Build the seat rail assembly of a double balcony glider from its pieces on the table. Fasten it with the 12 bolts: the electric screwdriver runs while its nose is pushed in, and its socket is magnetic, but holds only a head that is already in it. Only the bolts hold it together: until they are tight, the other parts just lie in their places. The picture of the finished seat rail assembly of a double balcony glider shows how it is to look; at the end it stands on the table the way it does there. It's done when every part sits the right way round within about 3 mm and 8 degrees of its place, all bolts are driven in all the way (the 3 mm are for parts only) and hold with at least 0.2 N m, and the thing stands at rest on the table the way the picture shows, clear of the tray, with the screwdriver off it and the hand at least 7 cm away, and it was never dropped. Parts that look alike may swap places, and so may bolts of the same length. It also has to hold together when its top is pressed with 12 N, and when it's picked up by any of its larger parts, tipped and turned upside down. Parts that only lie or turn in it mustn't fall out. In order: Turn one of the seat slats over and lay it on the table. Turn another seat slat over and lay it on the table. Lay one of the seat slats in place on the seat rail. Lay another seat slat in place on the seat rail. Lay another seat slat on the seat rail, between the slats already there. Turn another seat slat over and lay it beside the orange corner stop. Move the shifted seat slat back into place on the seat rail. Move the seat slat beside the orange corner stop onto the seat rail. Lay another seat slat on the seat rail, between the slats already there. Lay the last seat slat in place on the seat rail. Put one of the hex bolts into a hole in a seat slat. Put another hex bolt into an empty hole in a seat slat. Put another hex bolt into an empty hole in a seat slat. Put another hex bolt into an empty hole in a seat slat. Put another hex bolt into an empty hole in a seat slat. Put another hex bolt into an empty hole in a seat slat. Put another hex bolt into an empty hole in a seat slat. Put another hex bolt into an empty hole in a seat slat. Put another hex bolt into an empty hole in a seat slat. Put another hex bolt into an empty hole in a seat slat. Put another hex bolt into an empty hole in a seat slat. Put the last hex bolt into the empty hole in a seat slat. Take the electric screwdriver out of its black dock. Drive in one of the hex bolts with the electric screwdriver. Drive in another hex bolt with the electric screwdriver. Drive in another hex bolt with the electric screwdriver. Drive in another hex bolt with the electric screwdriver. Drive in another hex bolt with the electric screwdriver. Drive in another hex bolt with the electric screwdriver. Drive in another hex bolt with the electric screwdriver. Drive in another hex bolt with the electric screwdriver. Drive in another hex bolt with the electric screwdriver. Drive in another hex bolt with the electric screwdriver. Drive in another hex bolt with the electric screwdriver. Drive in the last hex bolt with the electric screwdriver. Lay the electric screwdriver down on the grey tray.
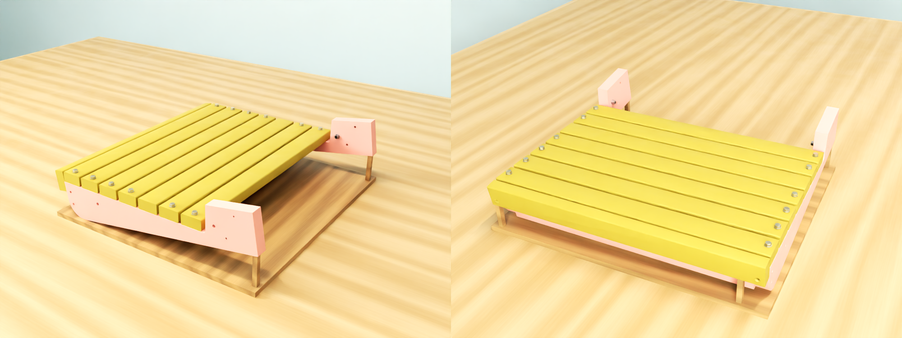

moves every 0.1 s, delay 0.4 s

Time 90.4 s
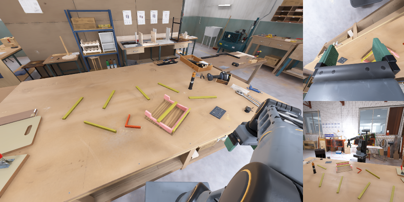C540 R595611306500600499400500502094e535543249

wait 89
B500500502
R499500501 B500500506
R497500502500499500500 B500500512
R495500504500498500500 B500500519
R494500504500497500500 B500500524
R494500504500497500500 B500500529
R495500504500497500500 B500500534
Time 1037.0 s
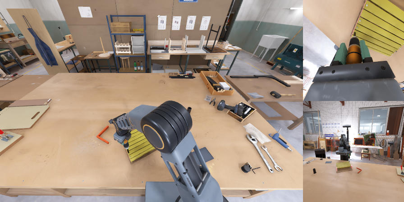C540 R460660343486599508546499589034e512557292

R500503501
hold
R500503500
hold
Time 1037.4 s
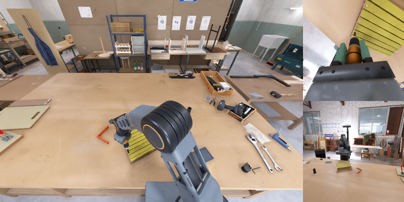C540 R460660343485599508546499589034e513557292

hold
hold
R500503500
R500503500500500500500
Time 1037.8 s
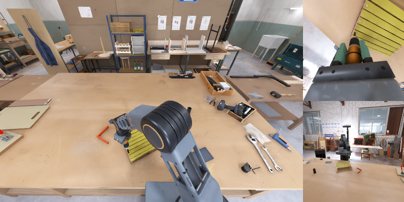C540 R460660343486599508546499589034e512557293

hold
hold
hold
hold
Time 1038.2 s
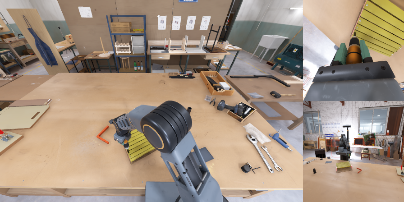C540 R460661343486599508546499589034e512557293

R500503500
hold
hold
hold
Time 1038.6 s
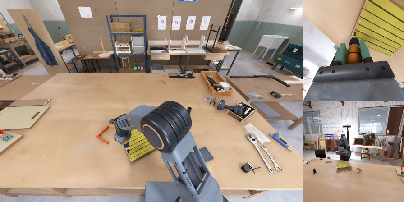C540 R460661343486599508546499589034e512557293

R500503500
hold
hold
hold
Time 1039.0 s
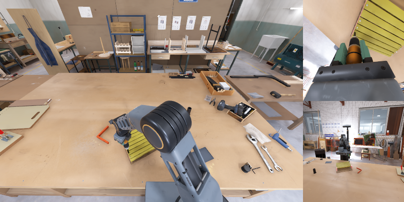C540 R460661343486599508546499589034e512557293

hold
R500503500
hold
hold
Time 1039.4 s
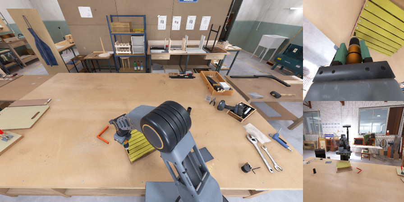C540 R460661343486599508546499589034e512557293

hold
R500503500
hold
R500503501
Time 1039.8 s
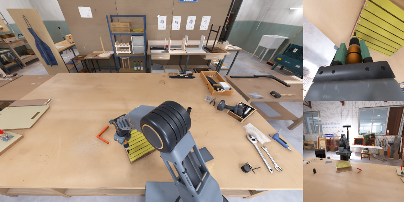C540 R460661343486599508546499589034e512557293

hold
R500503500
R500504500
hold
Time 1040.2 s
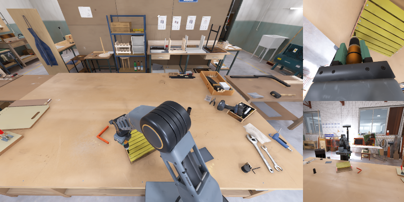C540 R460661343486599508546499589034e512557293

hold
R500504500
hold
hold
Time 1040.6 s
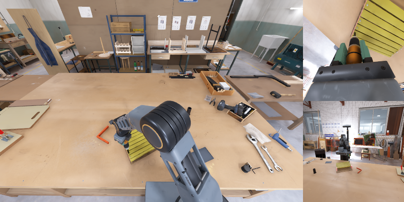C540 R460662343486599508546499589034e512557293

R500504500
R500505500
hold
R500506501
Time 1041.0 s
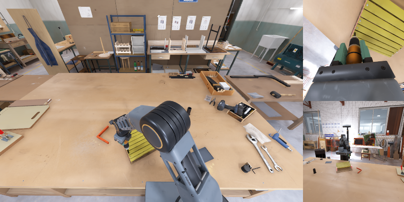C540 R460662343486599508546499589034e512557293

R500499500
R500499500
hold
hold
hold
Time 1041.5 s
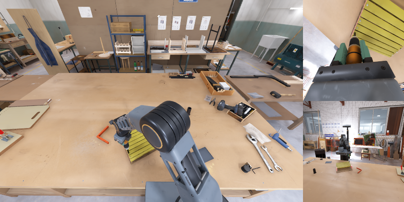C540 R459662343486599508546499589034e512558293

hold
R500501500
R500500500
R500499500
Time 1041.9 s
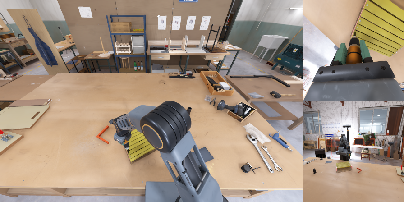C540 R460661343486599508546499589034e512557293

hold
hold
hold
hold
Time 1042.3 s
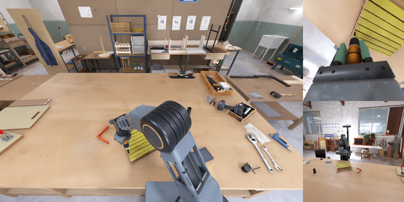C540 R460661343486599508546499589034e512557293

hold
hold
hold
hold
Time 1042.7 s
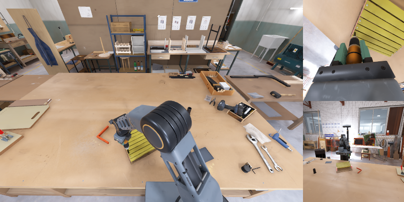C540 R460661343486599508546499589034e512557293

hold
hold
hold
hold
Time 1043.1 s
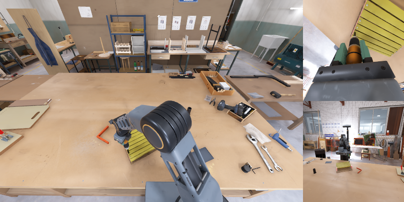C540 R460661343486599508546499589034e512557293

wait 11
R500498501
R501492501
R500487502
R498488504
R496495507
R494499511500501500500
R493500512
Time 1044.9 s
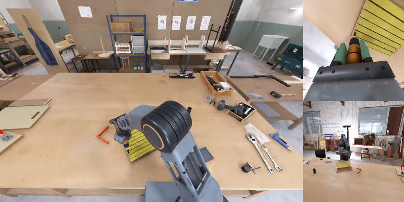C540 R460659343485599508546500589034e514556292

R494499510
R496499507
R498500504
R499501502
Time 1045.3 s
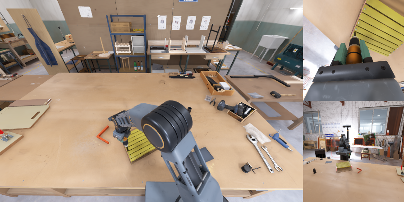C540 R458657346486599508547499588034e512558294

R500501501
R500501500
hold
R501501499
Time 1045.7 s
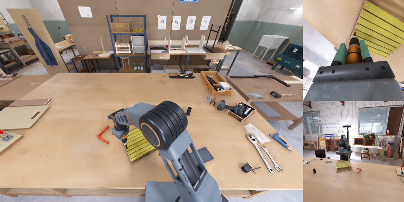C540 R456658349486599508547499588034e511559295

R501502499
R501504500
R500505501
R500505500
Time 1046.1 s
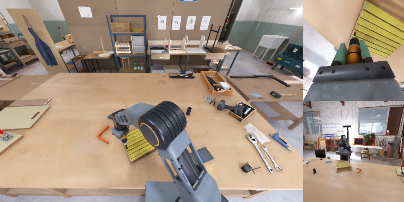C540 R456658349485599508547499588034e511560296

hold
R501503500
R501499500
R501498500
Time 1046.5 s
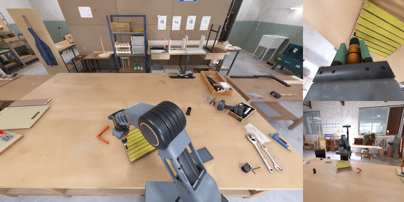C540 R456659349486599508547500588034e510560296

hold
hold
hold
hold
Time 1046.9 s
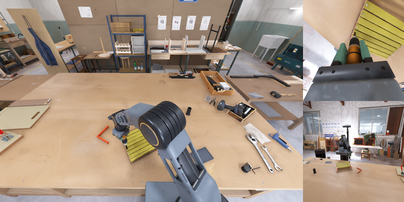C540 R456659349485599508547500588034e511560296

hold
hold
hold
hold
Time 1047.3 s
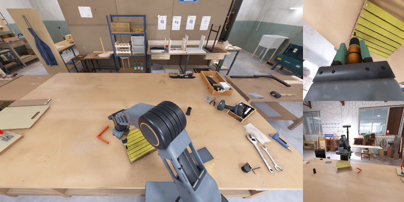C540 R456659349485599508547500588034e511560296

hold
hold
hold
hold
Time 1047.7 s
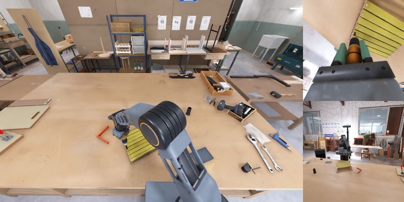C540 R456659349485599508547500588034e511560296

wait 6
R500500501
R500501501
R500502500
R500503500
hold
hold
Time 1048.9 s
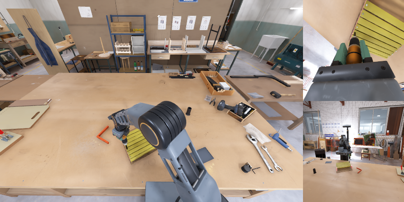C540 R456659349485599508547500588034e510560296

R500503500
hold
hold
hold
hold
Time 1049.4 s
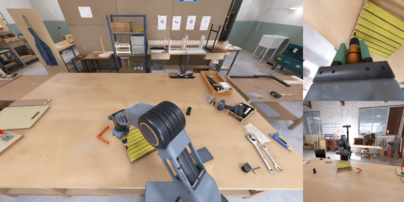C540 R456660349486599508547500588034e510560296

hold
hold
R500503500
hold
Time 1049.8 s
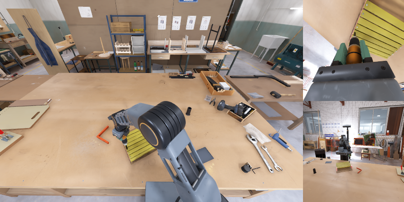C540 R456660349486599508547500588034e510560296

hold
hold
R500503500
R500503501
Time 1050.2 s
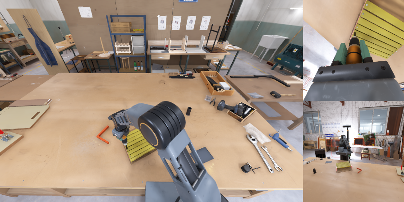C540 R456660349486599508547500588034e510560296

R500503501
R500503501
hold
hold
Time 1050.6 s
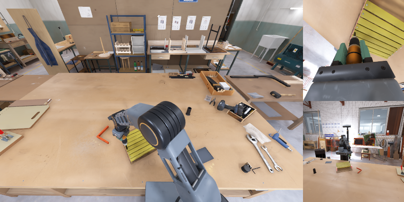C540 R456660349486599508547500588034e510560296

hold
R500503500
hold
hold
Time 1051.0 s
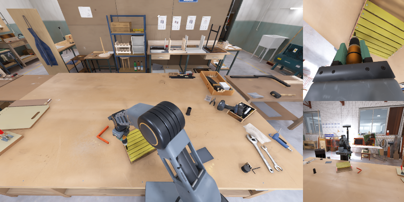C540 R456660350486599508547500588034e510560297

R500503501
hold
R500503500
R500503500
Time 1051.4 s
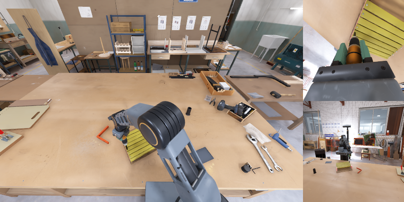C540 R456660349486599508547500588034e510560297

hold
hold
R500503500
hold
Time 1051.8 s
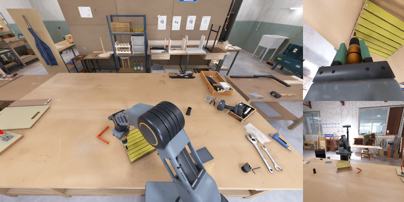C540 R456661350486599508547500588034e510561297

R500503500
hold
R500503501
hold
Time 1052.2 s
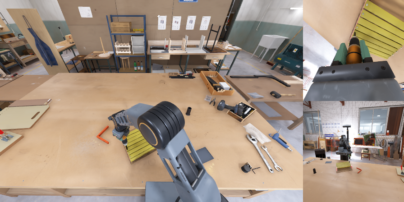C540 R456661349486599508547500588034e510561297

R501504501
hold
hold
R500503501
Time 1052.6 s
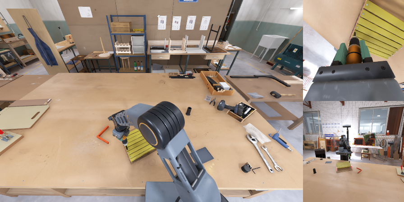C540 R456661350486599508547500588034e510561297

hold
hold
hold
R500504500
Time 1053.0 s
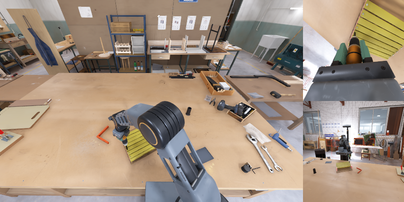C540 R456661350485599508547500588034e510561297

hold
hold
hold
R500504500
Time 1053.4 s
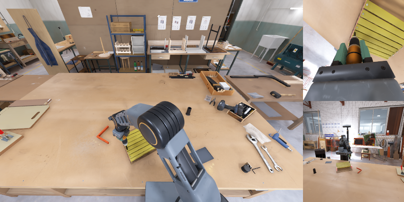C540 R456661350486599508547500588034e510561297

hold
hold
hold
R500504501
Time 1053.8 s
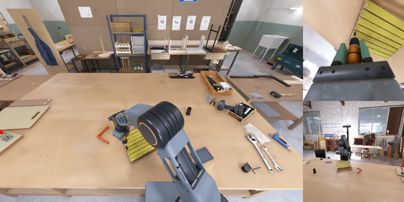C540 R456661350486599508547500588034e509561297

R500504500500501500500
R500505500
hold
hold
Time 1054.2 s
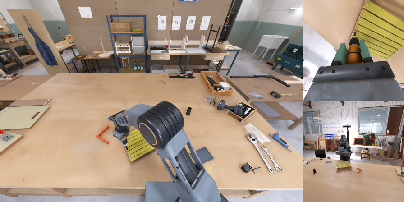C540 R456662350486599508547500588034e509561297

hold
R500505500
hold
hold
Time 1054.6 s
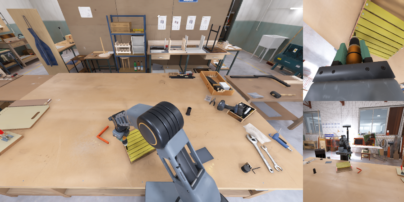C540 R456662350486599508547500588034e509561297

R500499500
hold
hold
hold
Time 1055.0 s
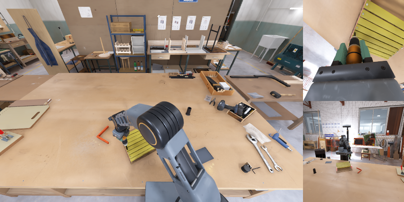C540 R456662350486599508547500588034e509561297

hold
hold
hold
R500501500
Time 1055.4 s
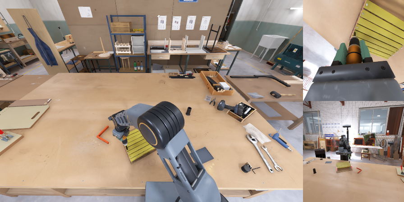C540 R456661350486599508547500588034e510561297

R500500500
R500500500
hold
hold
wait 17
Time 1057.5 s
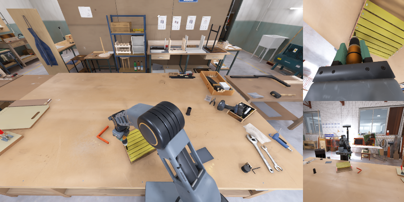C540 R456661349486599508547500588034e510561297

hold
hold
hold
hold
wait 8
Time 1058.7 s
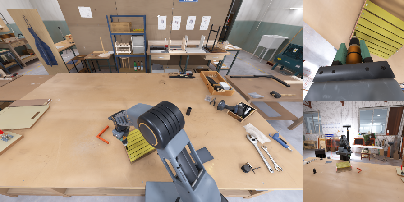C540 R456661349486599508547500588034e510561297

hold
hold
hold
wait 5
R500497500
